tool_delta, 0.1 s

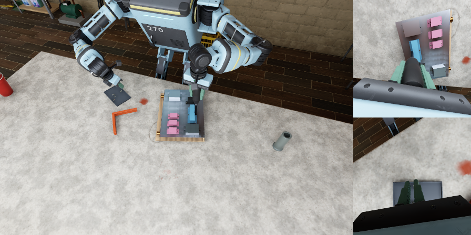R -348 814 832, 24 92 31, 79 0 -61, 10. L 70 672 615, 0 100 -1, -89 0 45, 37. Base. Camera 857, -3 81 59, 100 3 0

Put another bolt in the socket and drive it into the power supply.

R500500501 L500500501499500500490 B500500500
